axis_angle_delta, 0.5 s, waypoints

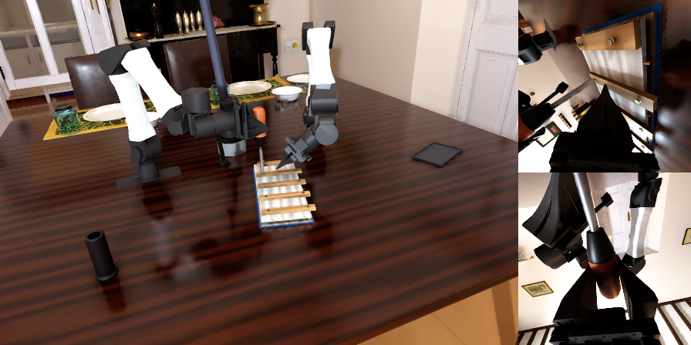R 258 21 167, -9 100 -1, -100 -9 0, 37. L 272 64 40, -21 -76 -61, 62 38 -69, 0. Camera 1188 -324 542, -84 29 -46, 36 93 -7

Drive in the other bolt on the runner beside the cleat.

right rotation: 0.63 -0.78 -0.01 0.1; gripper: 2.7
left rotation: 0.84 -0.44 -0.32 0.1; gripper: 0.0
